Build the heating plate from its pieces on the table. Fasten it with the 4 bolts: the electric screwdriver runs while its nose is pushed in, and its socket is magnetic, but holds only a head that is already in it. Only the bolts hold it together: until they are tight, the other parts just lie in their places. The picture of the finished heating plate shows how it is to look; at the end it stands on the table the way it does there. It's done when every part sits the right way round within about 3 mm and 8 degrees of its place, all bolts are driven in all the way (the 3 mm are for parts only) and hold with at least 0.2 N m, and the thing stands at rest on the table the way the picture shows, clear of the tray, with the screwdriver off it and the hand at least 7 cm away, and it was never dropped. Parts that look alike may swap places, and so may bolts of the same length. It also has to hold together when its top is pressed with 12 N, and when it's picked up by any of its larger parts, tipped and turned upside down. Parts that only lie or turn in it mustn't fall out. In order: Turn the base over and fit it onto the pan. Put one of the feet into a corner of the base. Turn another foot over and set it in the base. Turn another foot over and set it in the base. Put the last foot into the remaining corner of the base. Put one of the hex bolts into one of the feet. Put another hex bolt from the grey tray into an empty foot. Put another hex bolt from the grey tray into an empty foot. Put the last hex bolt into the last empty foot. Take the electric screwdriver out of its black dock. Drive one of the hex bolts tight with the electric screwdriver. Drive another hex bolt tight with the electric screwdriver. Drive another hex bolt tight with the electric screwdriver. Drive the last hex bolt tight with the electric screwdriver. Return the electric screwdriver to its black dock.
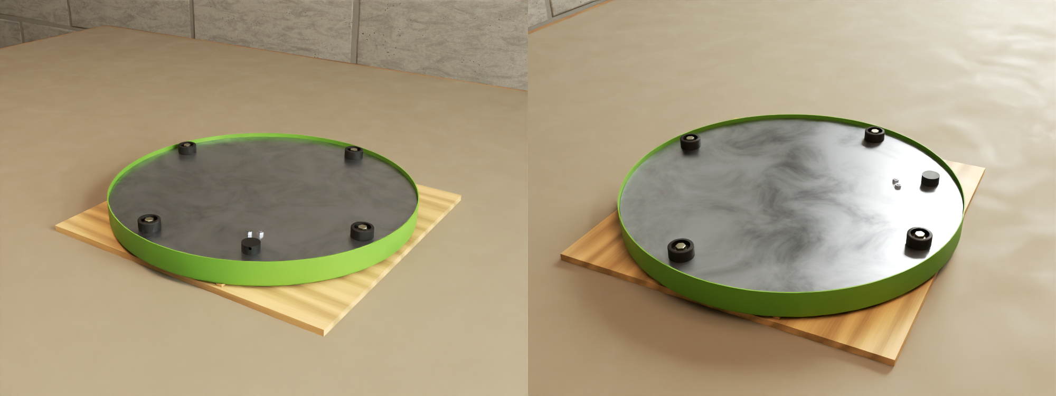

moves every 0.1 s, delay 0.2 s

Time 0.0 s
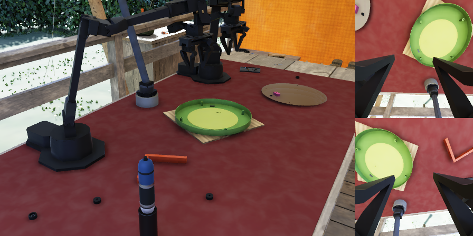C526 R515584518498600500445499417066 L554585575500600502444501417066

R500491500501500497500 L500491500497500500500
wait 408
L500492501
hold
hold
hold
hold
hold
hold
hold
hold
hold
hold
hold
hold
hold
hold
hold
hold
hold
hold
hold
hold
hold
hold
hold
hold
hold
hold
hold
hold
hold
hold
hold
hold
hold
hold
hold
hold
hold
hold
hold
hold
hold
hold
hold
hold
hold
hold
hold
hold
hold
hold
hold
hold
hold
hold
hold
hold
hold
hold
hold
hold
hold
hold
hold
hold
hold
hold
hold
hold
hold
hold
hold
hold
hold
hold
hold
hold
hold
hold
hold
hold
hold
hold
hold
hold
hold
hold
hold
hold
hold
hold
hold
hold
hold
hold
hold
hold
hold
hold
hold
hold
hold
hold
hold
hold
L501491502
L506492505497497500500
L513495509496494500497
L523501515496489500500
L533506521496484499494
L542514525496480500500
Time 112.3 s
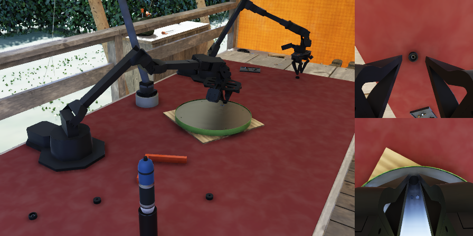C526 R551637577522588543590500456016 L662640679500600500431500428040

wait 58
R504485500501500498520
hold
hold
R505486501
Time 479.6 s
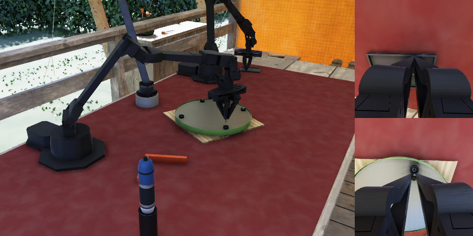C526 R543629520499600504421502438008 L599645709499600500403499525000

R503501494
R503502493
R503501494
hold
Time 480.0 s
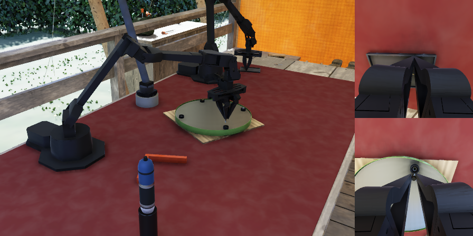C526 R543630519500600504421502438008 L599645709499600500403499525000

hold
hold
hold
hold
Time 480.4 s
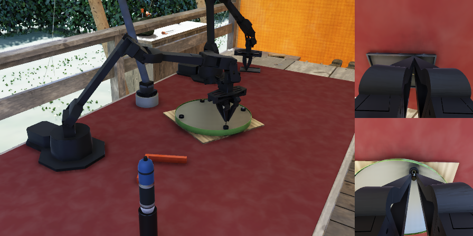C526 R543632519500600504421502439008 L599645709499600500403499525000

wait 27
R503494498
hold
hold
hold
hold
hold
hold
hold
hold
R503494498
R503495498
R503496498
R503498497
R503499497
R503499497
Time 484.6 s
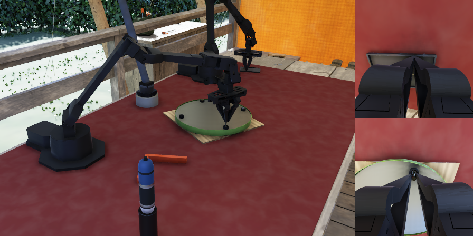C526 R543632519500600504421502439008 L599645709499600500403499525000

R503498497
R502498497
R502498497
R502498498
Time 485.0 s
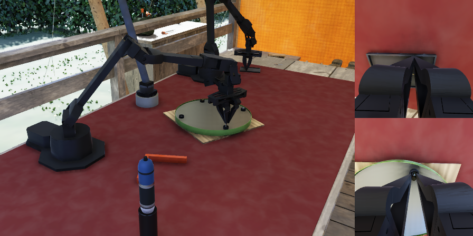C526 R543634518500600504421502439008 L599645709499600500403499524000

hold
hold
R502496498
hold
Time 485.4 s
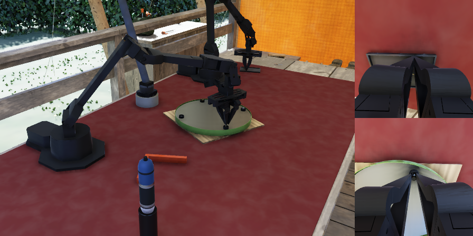C526 R543635518500600504421502439008 L599645709499600500403499524000

hold
hold
R503494498
hold
hold
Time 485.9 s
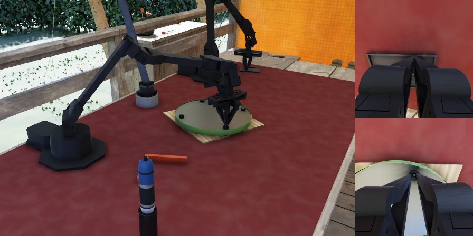C526 R543635518500600504421502439008 L599645709499600500403499524000

hold
hold
hold
hold
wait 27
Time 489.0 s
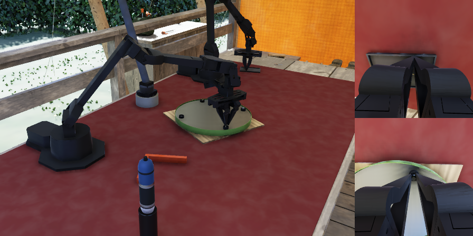C526 R543635518499600504421502439008 L599645709499600500403499524000

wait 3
R503492499
R503492500
R502493501
R502493502
R502494503
hold
R502495503
R501496503
R501496503
R501496503
hold
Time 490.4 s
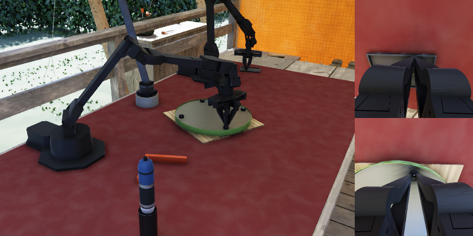C526 R543636518500600504421502439008 L599645709499600500403499524000

hold
hold
hold
hold
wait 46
